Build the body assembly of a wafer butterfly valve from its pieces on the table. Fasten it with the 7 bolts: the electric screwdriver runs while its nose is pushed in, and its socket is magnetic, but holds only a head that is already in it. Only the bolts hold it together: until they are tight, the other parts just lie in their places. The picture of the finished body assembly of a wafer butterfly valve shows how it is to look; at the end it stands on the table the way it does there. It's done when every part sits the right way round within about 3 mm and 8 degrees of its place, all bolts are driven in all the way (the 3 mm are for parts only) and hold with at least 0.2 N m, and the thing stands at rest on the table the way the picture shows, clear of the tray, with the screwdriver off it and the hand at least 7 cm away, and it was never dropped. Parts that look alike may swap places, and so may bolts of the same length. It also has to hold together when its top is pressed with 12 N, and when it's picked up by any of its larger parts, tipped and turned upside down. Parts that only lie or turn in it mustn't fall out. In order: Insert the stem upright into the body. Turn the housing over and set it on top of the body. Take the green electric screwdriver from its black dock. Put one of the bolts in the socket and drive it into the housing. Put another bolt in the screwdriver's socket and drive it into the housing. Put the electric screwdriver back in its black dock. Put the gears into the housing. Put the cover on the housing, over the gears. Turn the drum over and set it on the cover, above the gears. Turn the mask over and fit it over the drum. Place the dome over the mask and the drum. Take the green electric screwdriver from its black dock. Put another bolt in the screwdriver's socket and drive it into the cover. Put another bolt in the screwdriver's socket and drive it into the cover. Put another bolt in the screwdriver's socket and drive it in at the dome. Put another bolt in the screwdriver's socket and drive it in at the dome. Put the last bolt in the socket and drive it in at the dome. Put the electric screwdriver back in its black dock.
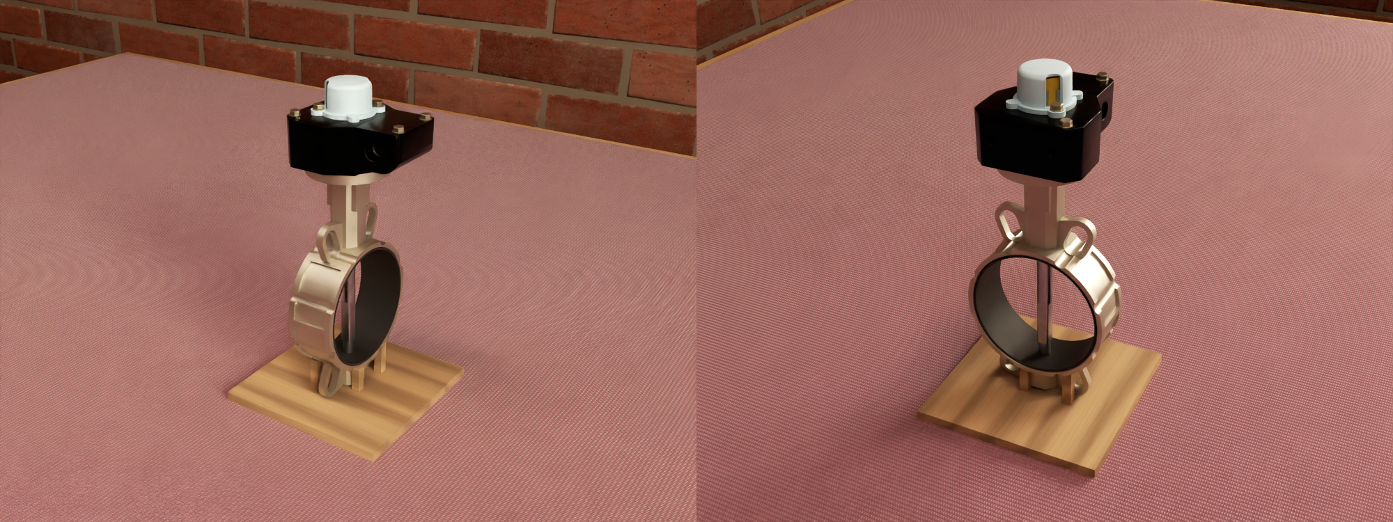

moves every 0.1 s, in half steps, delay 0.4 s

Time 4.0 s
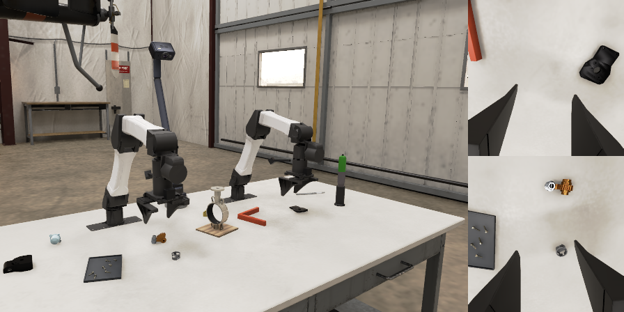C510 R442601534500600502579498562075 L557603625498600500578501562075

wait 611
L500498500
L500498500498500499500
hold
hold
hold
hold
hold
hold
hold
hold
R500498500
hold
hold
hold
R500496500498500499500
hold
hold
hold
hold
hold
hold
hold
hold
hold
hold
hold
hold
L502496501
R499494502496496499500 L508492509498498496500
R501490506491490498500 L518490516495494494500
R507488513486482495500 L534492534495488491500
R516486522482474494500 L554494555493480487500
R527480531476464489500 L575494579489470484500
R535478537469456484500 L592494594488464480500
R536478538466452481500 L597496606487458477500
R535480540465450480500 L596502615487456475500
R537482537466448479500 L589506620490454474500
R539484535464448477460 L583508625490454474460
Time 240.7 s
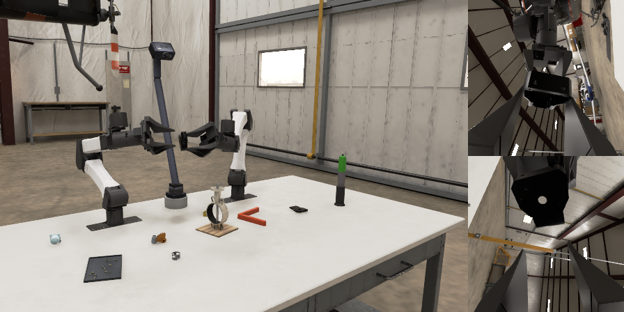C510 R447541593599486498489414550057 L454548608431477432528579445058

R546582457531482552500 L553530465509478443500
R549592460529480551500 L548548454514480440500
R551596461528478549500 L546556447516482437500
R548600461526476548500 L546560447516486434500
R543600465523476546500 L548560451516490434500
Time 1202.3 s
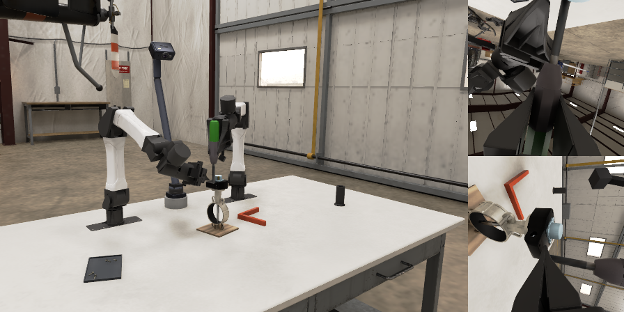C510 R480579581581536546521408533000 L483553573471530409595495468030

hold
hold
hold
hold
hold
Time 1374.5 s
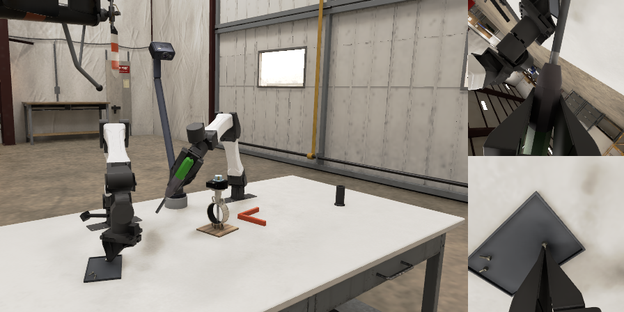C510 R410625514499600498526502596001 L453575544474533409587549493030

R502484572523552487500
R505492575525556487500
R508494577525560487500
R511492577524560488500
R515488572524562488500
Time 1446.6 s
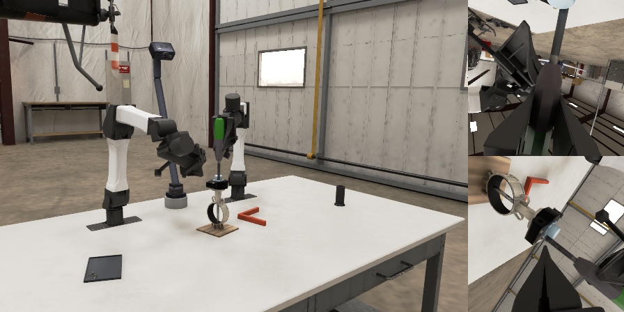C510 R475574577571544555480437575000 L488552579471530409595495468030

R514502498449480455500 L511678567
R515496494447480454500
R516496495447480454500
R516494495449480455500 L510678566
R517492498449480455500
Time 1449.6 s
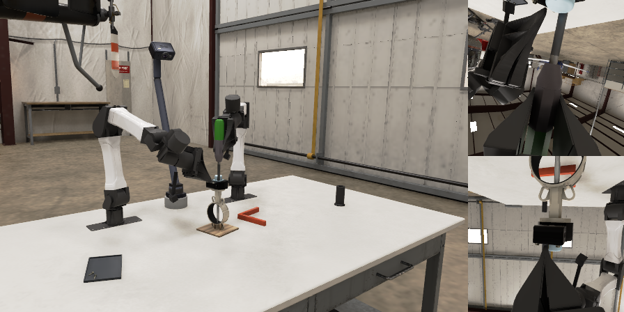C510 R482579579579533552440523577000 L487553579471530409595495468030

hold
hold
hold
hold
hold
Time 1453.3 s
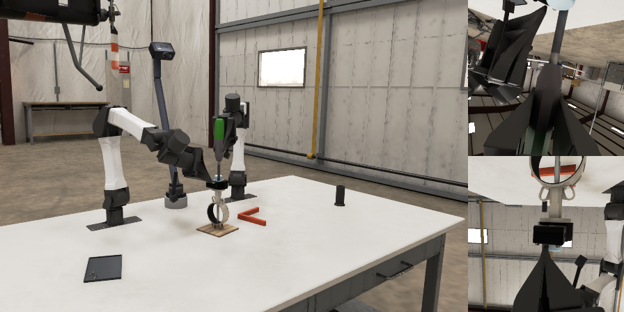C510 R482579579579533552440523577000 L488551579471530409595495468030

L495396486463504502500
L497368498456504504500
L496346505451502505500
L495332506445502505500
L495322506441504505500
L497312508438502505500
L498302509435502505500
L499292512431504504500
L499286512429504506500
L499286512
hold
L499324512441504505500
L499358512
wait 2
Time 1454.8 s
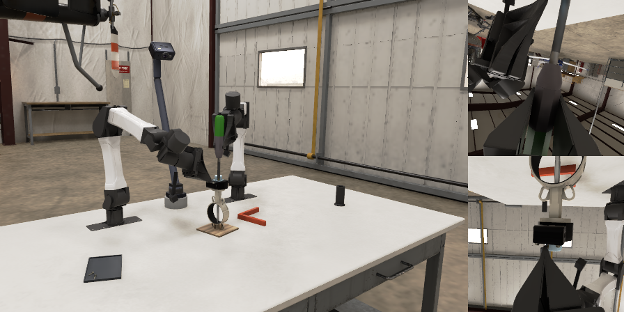C510 R482579579579533552440523577000 L488545579471524407595493469030

hold
hold
hold
hold
hold
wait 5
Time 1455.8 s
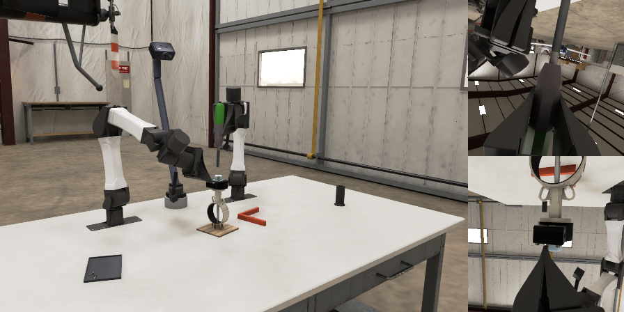C510 R482579579579533552440523577000 L488537579471515406595491469030

hold
hold
hold
hold
hold
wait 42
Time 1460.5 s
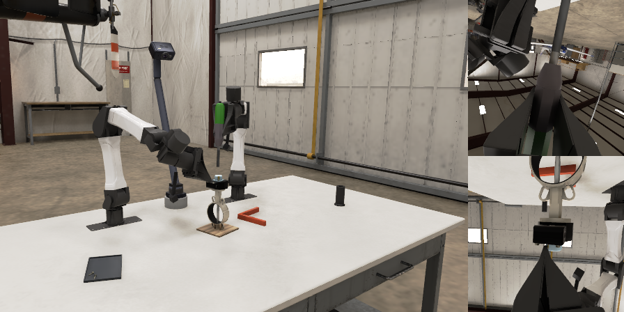C510 R482579579579533552440523577000 L488537579471514405595491469030

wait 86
L498394509
hold
hold
R477570500508510529500
R488534499505506516500
R496496495501502506500
R494472495500500500500
R487458490500500497500
R485456481502502501500
R481462465504506505500
R478480450511516516500
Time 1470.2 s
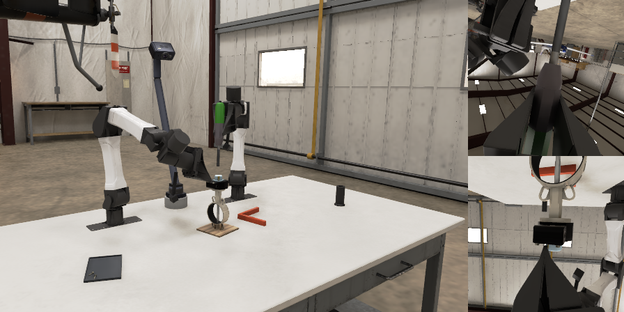C510 R482578579579533552440524576000 L488536579471514405595491469030

R477502439516526525514
R477524432521532534512
R478538427525538540500
R481542424526544541500
R482540422526546541500
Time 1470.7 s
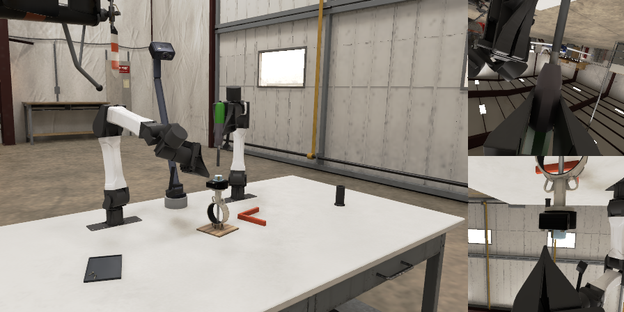C510 R480573575581534549443523579000 L488536579471514405595491469030

R479538423525548540500
R477536422526550538500
R472536422526550538500
R468538424527552536500 L498398506465502503500
R466540426527552536500 L496416499474500505500
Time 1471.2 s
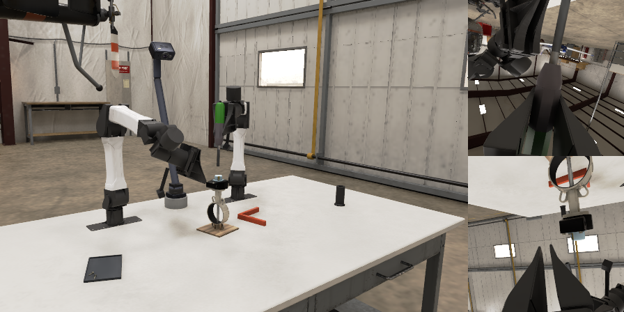C510 R477577563582542538456505590012 L488536579471514405595491469030

R465540427527552536500 L493430487478498508500
R464540429527552534500 L485432468481498515500
R462540428527552534500 L472436445482496524500
R457538428527554534500 L452452415487494536500
R454538429527554534500 L431470393494494544500
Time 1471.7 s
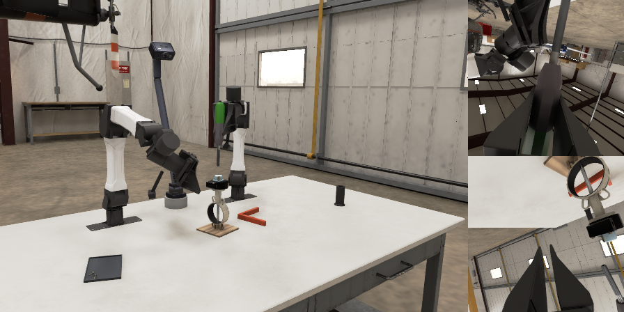C510 R473582551581553524480487597012 L488536579471514405595491469030

R453536430525554532500 L414484382496492550500
R452534432527554531500 L405494378497490556500
R449534435527556531500 L401502383497486559500
R449534435527556531500 L398506390497484559500
R448536437528556529500 L399508396495482559500
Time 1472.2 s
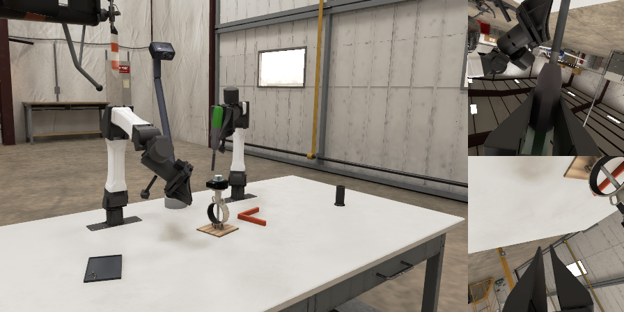C510 R467589540577563511510472596012 L484541571471518406596501470030

R447536438526556528500 L399506401493482558500
R443538440526556528500 L406498409490482555500
R440538443526556528500 L415486417486482550500
R437538444525558527500 L433462430482484542500
R435536447525558527500 L452436445476488534500
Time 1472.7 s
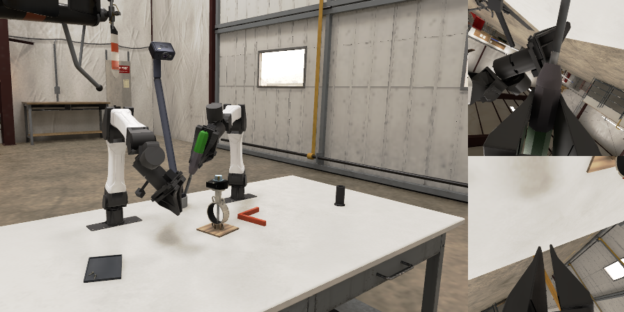C510 R460594529568573499540464584012 L467559554471529409594528479030

R434536448525558527500 L469412458471490528500
R434536448525558527500
R434536448523558526500
R431536452523558526500
R427538454523558526500
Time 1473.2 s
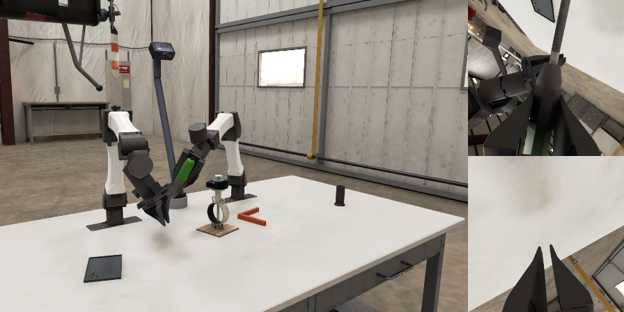C510 R451599520557582491566461564012 L454577545473535411588546491030

R426538455522558527500
R425538457522558527500
R424540458520558526500
R424542461520560526500
R421544464520560526500
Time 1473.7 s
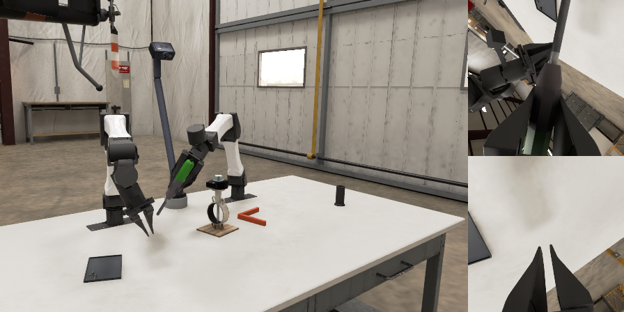C510 R440605511543589486586464537012 L453576544474534410587549493030

R420544466520560526500
R419544465519560525500
R416542468519560525500
R417540471518560526500
R416538475516560525500
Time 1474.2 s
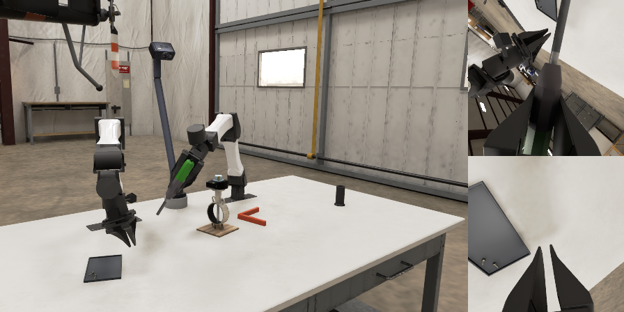C510 R429610504528595485596473506012 L453576544474534410587549493030

R419538477516558525500
R424534484514552524500
R434530487514546521500
R447524489512536517500
R462518493507526513500
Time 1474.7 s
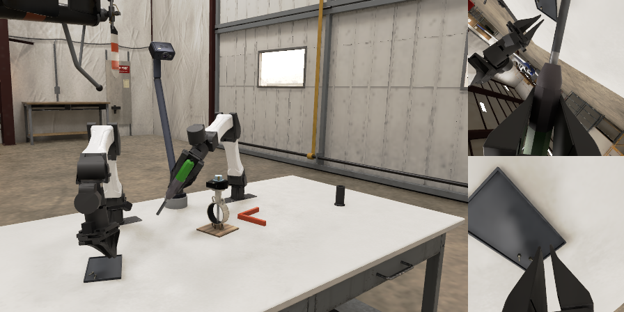C510 R416617498512598487595485474012 L453576544474534410587549493030

R476512494505518509500
R484510498
hold
hold
hold
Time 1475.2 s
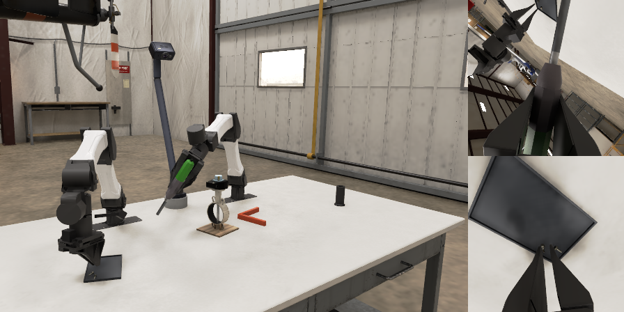C510 R406621496500600492588496452012 L453576544474534410587549493030

hold
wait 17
L488400473
hold
hold
hold
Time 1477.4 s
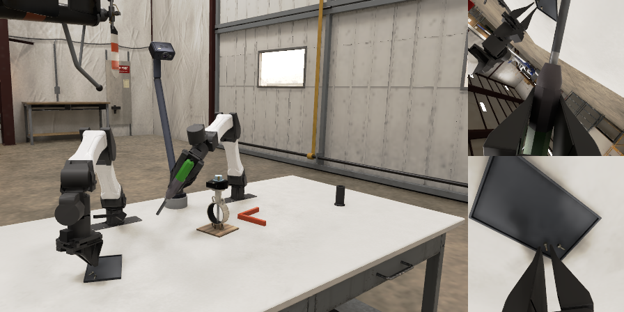C510 R405621496498600492586498449012 L453576544474534410587549493030

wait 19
R492510497
R494514495504502501500
R496520495
R495530496506502499500
R496538499507502501500
R496540499509502502500
R497538498509502502500
R495536496
R496528495
R496520492503502500500
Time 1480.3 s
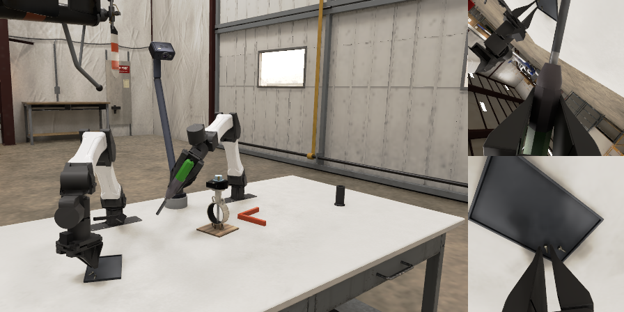C510 R405623496498600494586498449012 L453576543474533410587549493030

hold
hold
hold
hold
hold
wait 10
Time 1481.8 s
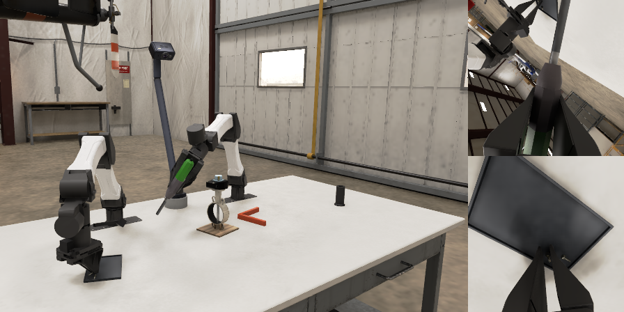C510 R405626497498600497586501449012 L453576543474533409587549493030

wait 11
R496512489
R494510488499502502500
R493510487
R491510483498502503500
R489510479
R489512479495502504500
R488512480
hold
hold
hold
hold
hold
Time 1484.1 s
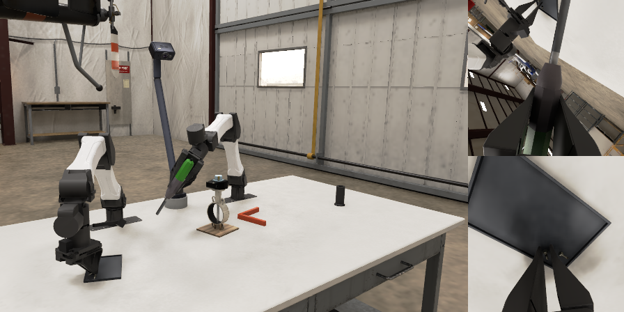C510 R404626495497600496586500449012 L453576543474533409587549493030

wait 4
R492512491500502503495
hold
R492512491500502503497
hold
hold
R490512490500502503507
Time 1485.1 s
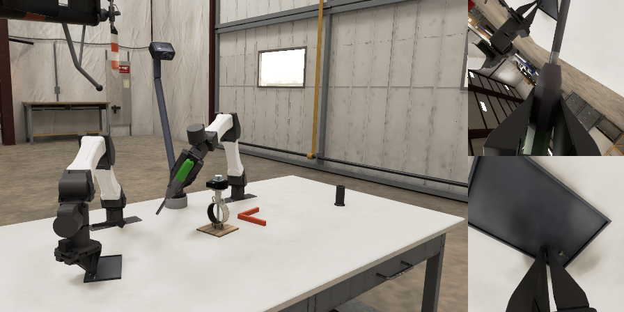C510 R404626495497600496586500449006 L453576543474533409587549493030

hold
hold
hold
hold
hold
hold
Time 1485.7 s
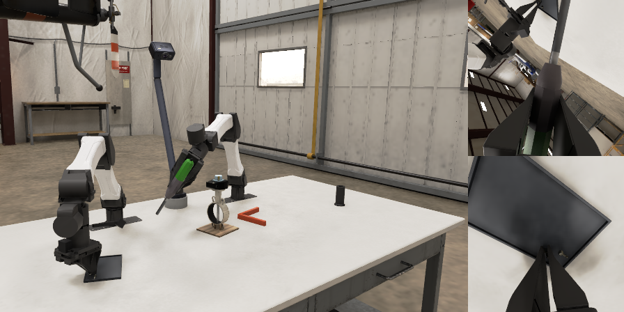C510 R404626495497600496586500449006 L453576543474533409587549493030

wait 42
R496500492498502503500
R503474492494502501500
R517460501
R534462521498500496500
R545466533499502494500
R552472531
R548490530
R532518520504502495500
R517532514505504496500
R508528506
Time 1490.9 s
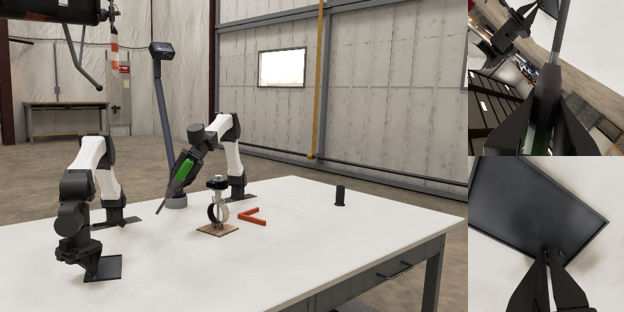C510 R406625496498600496586500449006 L453576543474533409587549493030

R506522502502504497514
R506520502504502498509
R506518505504502498500
hold
hold
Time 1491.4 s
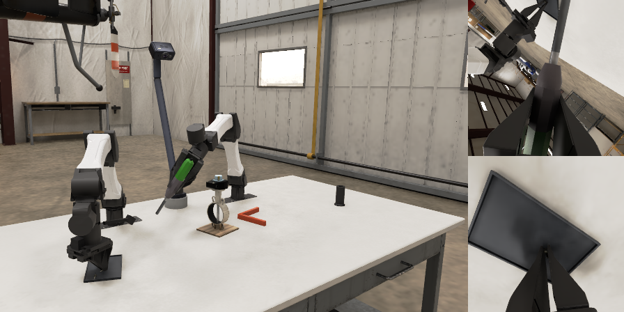C510 R411626500498600498586501450006 L453576543474533409587549493030

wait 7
R505514504
R504498501500502497500
R503478500496500499500
R504462498491500498500
R503452500488500499500
R503448500
R503448502487500497500
R502458504
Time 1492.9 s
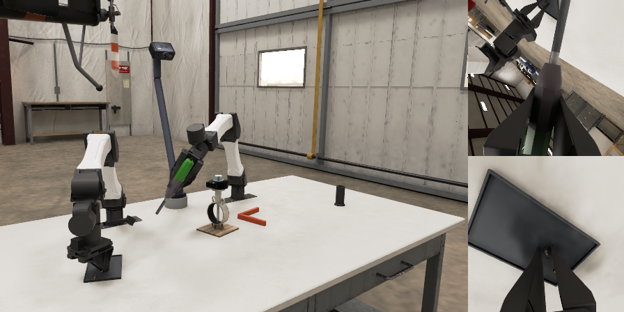C510 R411626500498600498586500450015 L453576543474533409587549493030

hold
R502482507
hold
hold
hold
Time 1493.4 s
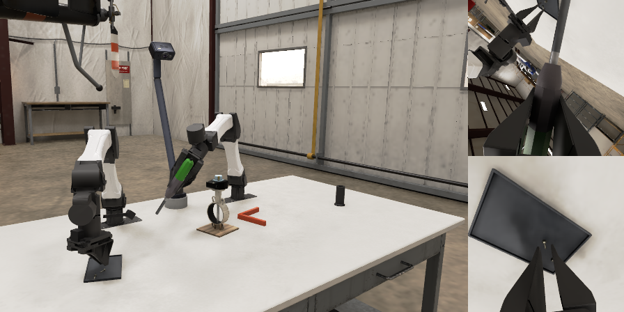C510 R411621499499600493586497450015 L453576543474533409587549493030

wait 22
R499494502500502500500
R495508494502506501500
R491520485504510501500
R489530481506514499500
R488540480507514501500
R487544485509514502500
R487540490509512502500
R492530491
R495520491
R495514491
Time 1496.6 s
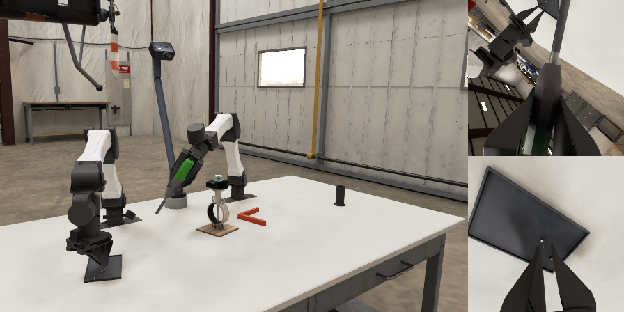C510 R411622498499600493585497447015 L453575543474533409587550493030

R496514492502504501500
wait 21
R495508491500504500500
R495490484494504501500
R493474477487502500500
R491472473486502502500
R491472470483502502500
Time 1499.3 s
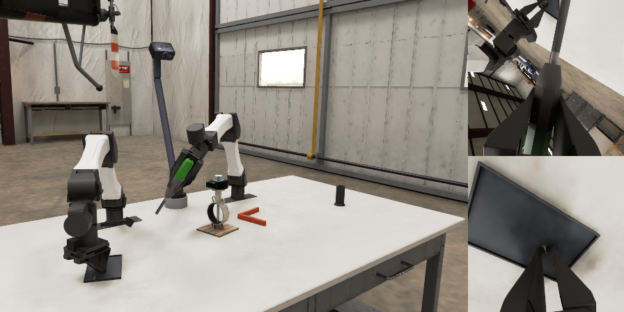C510 R409626498498600497583500445015 L453575543474533409587550493030

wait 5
R491472473486502502500
hold
hold
hold
hold
R493474477
hold
hold
hold
hold
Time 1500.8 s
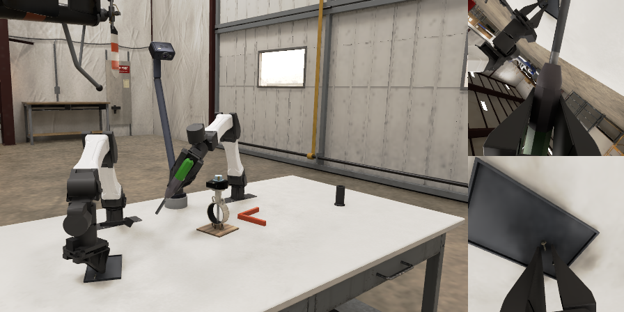C510 R409626497498600495583499445015 L453575543474533409587550493030

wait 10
R494474478487502500485
hold
hold
hold
hold
hold
hold
hold
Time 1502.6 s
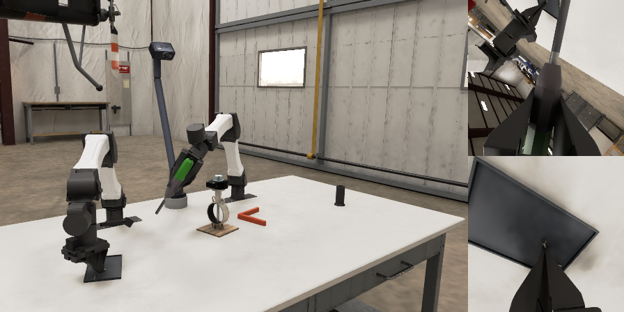C510 R409626497498600495583499445001 L453575543474533409587550493030

R493476479489502501500
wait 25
R494474482
R494468485492502501500
R496460492
R502444494494504498500
R507430501498506493500
R514424518504510488500
R519428540511514483500
R527446569521520476500
R534462587527526468500
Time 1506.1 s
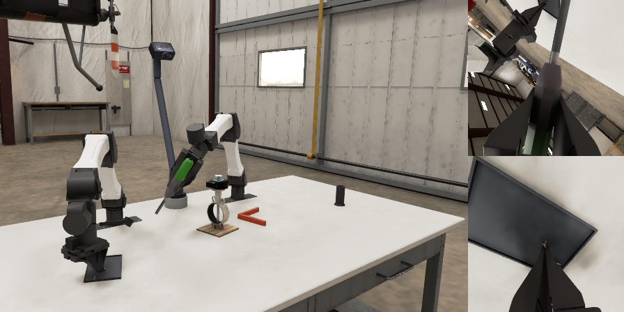C510 R409625497498600495583499444001 L453575543474533409587550493030

R541480598533530465500
R547492600535534461500
R550494595536538460500
R553488592534540460500
R552478586533542460500
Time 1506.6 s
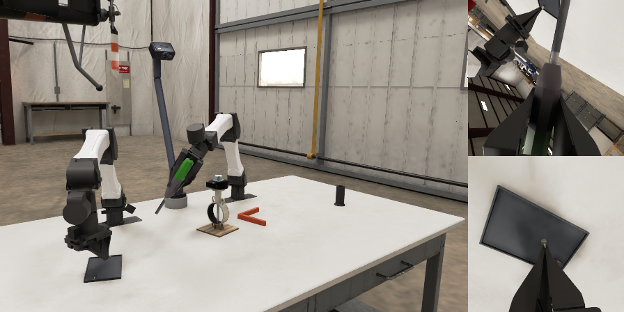C510 R412618503506600502579497439001 L453575543474533409587550493030

R551472581532542462500
R549470576531542463500
R546472574531544463500
R545472573533544465500
R543472569534544466500
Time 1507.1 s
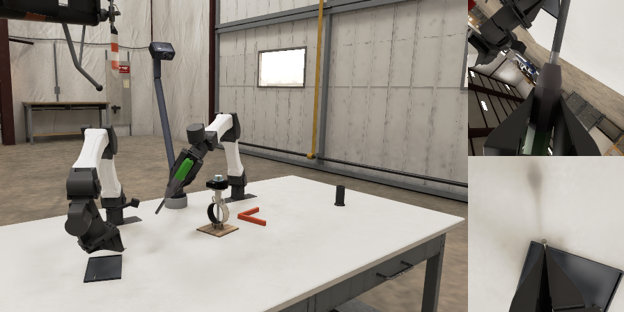C510 R418620522525594524567501425001 L453575543474533409587550493030

R542470563535544469500
R543468559535544469500
R543464556536546470500
R541460552536546470500
R540452549538542474500
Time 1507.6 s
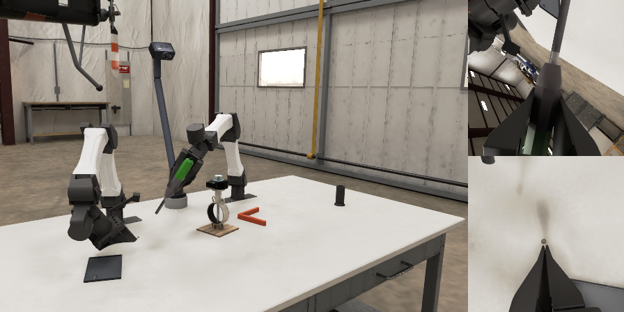C510 R424618538546581536550510414001 L453575543474533409587550493030

R542446543538538477500
R542440525535532481500
R539436508528526484500
R533440500523520487500
R527450498517514491500
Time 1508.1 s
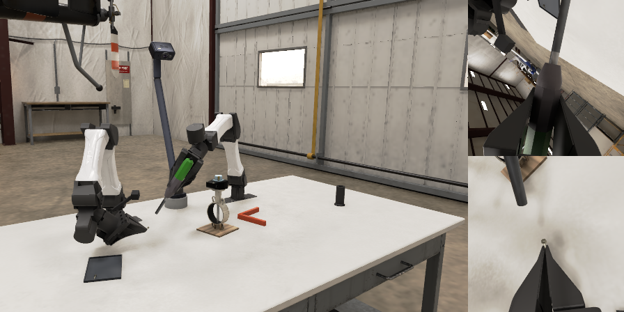C510 R429615550564564542534526410001 L453575543474533409587550493030

hold
hold
hold
hold
hold
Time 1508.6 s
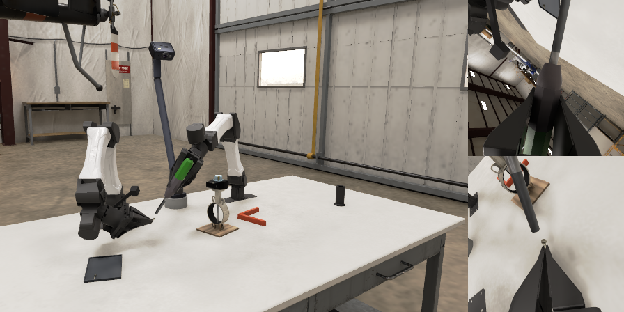C510 R434608552572554543526536410001 L453575543474532409587550493030

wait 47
R507482498497502498500 L495406481
R506484499494500498500 L497402485471500511500
R507482501491498498500 L499400489
R507480501490498497500
R507478501490498497500
